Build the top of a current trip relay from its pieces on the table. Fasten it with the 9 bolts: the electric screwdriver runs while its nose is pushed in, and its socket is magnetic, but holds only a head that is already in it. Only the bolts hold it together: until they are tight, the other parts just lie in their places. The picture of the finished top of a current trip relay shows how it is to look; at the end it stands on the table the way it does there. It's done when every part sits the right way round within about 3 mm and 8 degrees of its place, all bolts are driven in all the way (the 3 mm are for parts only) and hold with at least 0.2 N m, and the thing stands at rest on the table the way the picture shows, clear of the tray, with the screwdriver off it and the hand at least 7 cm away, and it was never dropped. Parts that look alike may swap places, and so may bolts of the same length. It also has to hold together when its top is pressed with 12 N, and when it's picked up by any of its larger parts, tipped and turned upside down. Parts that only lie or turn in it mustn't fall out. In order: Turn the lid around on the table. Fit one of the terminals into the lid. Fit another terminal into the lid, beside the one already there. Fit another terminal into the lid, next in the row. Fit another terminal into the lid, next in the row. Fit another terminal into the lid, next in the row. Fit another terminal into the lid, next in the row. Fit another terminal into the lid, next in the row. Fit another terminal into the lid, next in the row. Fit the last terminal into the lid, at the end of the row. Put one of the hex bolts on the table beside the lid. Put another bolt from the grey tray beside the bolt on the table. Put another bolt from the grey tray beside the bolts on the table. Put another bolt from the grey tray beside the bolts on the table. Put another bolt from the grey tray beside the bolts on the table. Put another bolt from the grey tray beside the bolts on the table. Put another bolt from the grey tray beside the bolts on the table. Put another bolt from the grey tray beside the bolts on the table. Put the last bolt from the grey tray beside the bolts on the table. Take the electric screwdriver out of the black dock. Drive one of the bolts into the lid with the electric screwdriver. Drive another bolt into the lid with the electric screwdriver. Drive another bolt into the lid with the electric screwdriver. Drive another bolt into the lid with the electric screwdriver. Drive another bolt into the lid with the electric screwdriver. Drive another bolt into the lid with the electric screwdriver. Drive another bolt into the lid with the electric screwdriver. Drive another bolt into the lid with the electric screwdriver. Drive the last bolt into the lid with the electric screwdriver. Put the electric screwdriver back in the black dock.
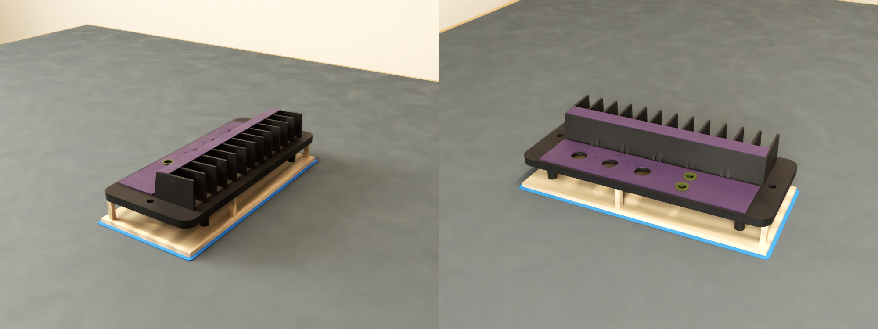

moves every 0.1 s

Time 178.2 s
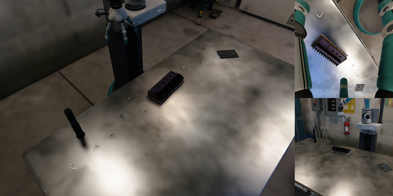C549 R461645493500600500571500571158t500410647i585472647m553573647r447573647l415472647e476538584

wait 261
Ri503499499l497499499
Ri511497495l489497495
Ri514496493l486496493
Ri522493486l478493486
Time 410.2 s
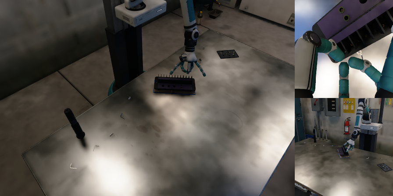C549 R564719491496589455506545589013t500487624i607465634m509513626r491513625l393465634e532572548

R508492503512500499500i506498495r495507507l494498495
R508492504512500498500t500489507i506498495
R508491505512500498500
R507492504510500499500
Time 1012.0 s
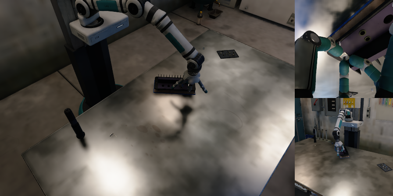C549 R565722468504598521516479596018t500484632i603466637m510514632r490514632l395466636e487605497

R481473516488498502500
R474479520486497502500
R469486521486498502500
R464493522487498503500m497498498
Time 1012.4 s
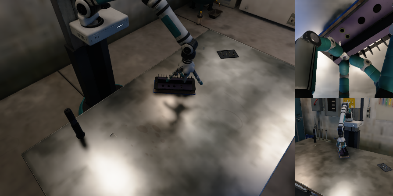C549 R555714475502600502514498599018t500484632i603466637m510514632r490514632l395466636e483585506

R462496523487498503500
R465498524487498502500
R471500526487498502500
R481504529487498502500
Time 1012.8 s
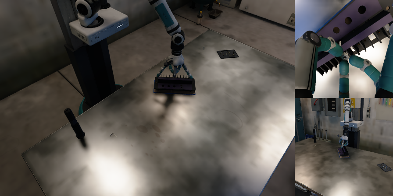C549 R542713483500599485511515598018t500484632i603466637m510514632r490514632l395466636e479573516

R490508530488498502500
R496513526491499502500
R499516520494499502500
R500515510
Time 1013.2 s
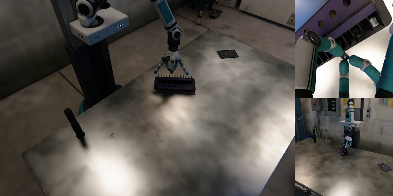C549 R538718495498595469508531595018t500484632i603466637m510514632r490514632l395466636e482575525

R499513503499500500500
R499509499m498497498
R499505499
hold
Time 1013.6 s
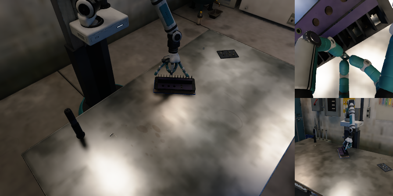C549 R538723496497595468508532595018t500484632i603466637m510514632r490514632l395466636e485578525

hold
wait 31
Rr502499498
hold
hold
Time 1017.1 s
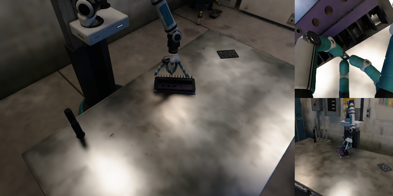C549 R538723495497595469508532595018t500484632i603466637m510514632r491514632l395466636e485578525

hold
Rr502499499
hold
hold
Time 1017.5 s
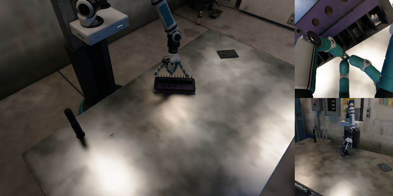C549 R538723495497595469508532595018t500484632i603466637m510514632r491514632l395466636e485578525

hold
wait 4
R498500498500499499500
R497500495501498499500
R497501494502498499500
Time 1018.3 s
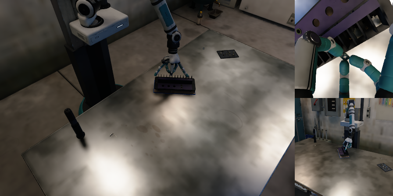C549 R538723495498595469507531595018t500484632i603466637m510514632r491514632l395466636e484578525

R498502496
R498503498
R499503499
R499503499
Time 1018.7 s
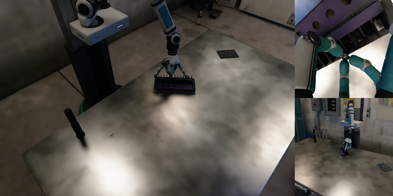C549 R538725493499595470506530595018t500484632i603466637m510514632r491514632l395466636e485578523

R499503500
R499502500
R499501500
R499500500
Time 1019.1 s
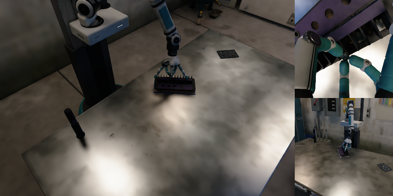C549 R538726493499595470506530595018t500484632i603466637m510514632r491514632l395466636e485580523

Rr501499500
hold
hold
hold
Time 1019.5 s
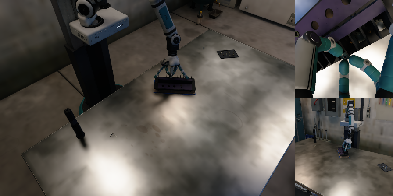C549 R538726493499595470506530595018t500484632i603466637m510514632r491514632l395466636e485580523

Rr501499499
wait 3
Rl498499498
Ri499501501
R498500501i498501502l499500499
R498501501500499500500i497501502
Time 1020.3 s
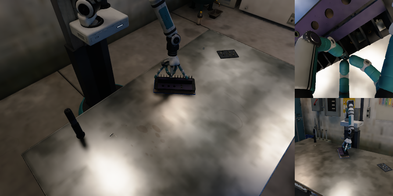C549 R538726493499595470506530595018t500484632i602467638m510514632r491514632l396466637e485580523

R498502501500497500500i497501502l499500499
R498502501500495500500i497501502
R498502501500494500500
R498502501500494501500i498501501l499503500
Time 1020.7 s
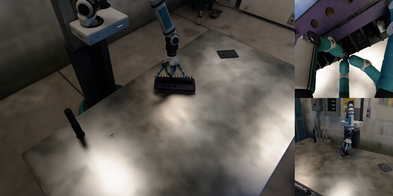C549 R538727493502595470501530595018t500484632i599468640m510514632r491514632l397463637e485579523

hold
hold
R498501500500503501500i499500501l500503501
R497501500500506501500
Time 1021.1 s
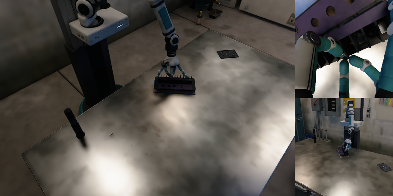C549 R538727494503595470499530595018t500484632i597469641m510514632r491514632l396464636e486580523

R497501499501508501500
R497501498501508501500
R496501498501509501500
R496501499500508502500
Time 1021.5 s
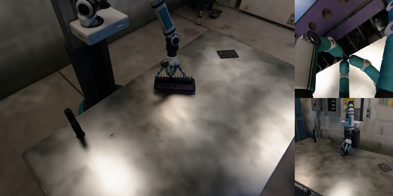C549 R538727493500595470510530595018t500484632i597469641m510514632r491514632l393466635e486580523

hold
R497501500501501501500
R497501500501497501500
R497500501500494501500
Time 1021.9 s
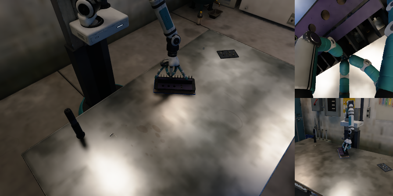C549 R538727493499595470511530595018t500484632i597469641m510514633r491514632l394465635e486581523

R497501501500494501500
R498501501501495501500
hold
hold
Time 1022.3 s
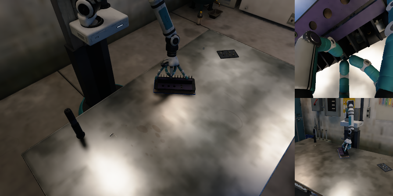C549 R538727493501595470505530595017t500484632i597469641m510514632r491514632l394463635e486580523

Rm498496497
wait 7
Rr500498500
hold
hold
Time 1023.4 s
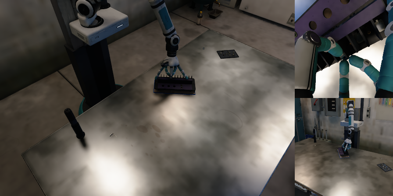C549 R538727493501595470506530595017t500484632i597469641m510514632r491514632l394463635e486580523

hold
hold
hold
hold
hold
Rt500502499
hold
hold
hold
hold
hold
hold
hold
hold
hold
hold
hold
Rm498496497
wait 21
R498501500500500502500m499497497l502502502
R499500498499501502500t500501500m500499499r500499500l500501500
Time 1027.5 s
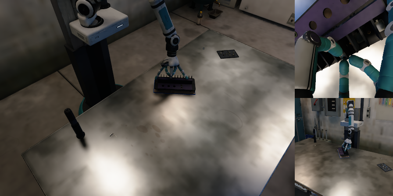C549 R538727493500595470506530595017t500484632i597469641m510514632r491514632l394463635e486580523

R500499497497503503500t500499500m500501500r500501500l501500500
R499499498492502504500r499501500l500499500
R498498499486501503500t500498500m501501500l499499499
R498498500484500502500t500498500m501501500r499502500
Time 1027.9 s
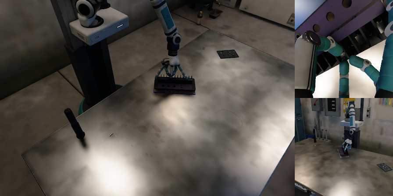C549 R538727493497592462507538592019t500483632i597469641m510515632r490514632l396463636e488582527

R499498500486500502500m501501500
R499497498491500501500t500495500i501500499m503504500r496504500
R499496496495500500500t500498500i505499497m501502500r498502500l496500497
R498496495t500495500i507498495m503504500r495503500l495500496
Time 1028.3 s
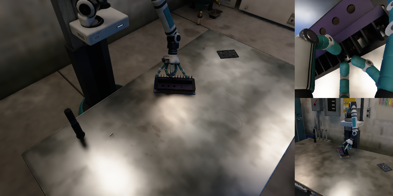C549 R538726492496584447506554584025t500479632i597469641m512517633r489518632l396463636e490585530

R498496495t500494500i511496493m505506499r495506500l495500496
R498497496t500494500i510496492m505505499r495506500l495500496
R498498498t500496500i509497493m505504499r496504500
R499498501t500498500i506498495m501501500r499501500
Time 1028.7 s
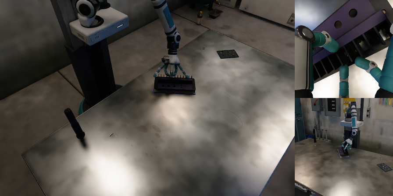C549 R538725490496584446506554584041t500473632i609464633m517523632r483524632l392464633e489584530

R499495503t500503500i504499496m499499500r501498500l496499496
R501490504t500503500m497497500r503496500
R503486505502500500500
R508484506512500499500m500500501r500499500
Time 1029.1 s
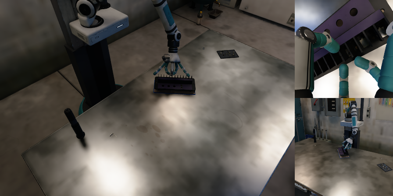C549 R538722492496584446506554584036t500475632i610464632m516522632r484521632l391464632e488582531

R513483506521500498500t500504498i502499498m499498499r502498498l498500498
R515485505522500498500t500507496i499500501m497495497r504495497l501501501
R514488505518500498500t500508495i496501503m495493496r505494496l504502503
R509493504511500498500t500505497i494502504m496495497l505502504
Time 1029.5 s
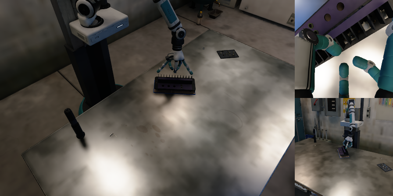C549 R544716495497596472507528596026t500481629i607465634m513518630r488517630l394466635e484576525

R503497502505500499500t500494504i505499496m501502503r498502503l492498493
Ri508498493l489496490
Rt500493504l489496490
Rl496499496
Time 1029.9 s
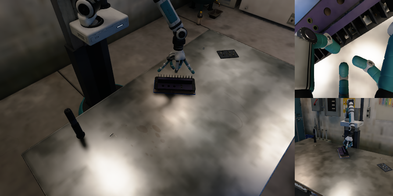C549 R545716496498597476507524597031t500476632i611464631m514519633r486519633l390464632e483576524

Ri503499497l496499496
hold
Rl496499496
Rl496499496
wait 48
R498498499500502500500
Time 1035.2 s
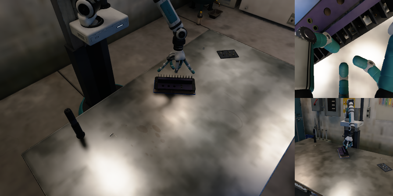C549 R545716496498597476507524597033t500475633i612464630m514520633r486519633l389464631e483576524

R496498495500506499500
R493499491500512497500
R487499485500521496500
R481498479500529495500
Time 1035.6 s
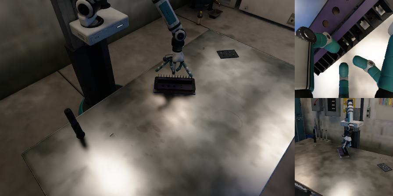C549 R542716491496597477531523592033t500475633i612464630m514520633r486519633l389464631e482575522

R477498475500535493500
R476499473500539492500t500502500i501499499m499498500r501499500l498499498
R476500473500540493500t500502499m499498499r501498499l499499499
R477501473500541493500t500505497i499500501m497496497r503496497l501500501
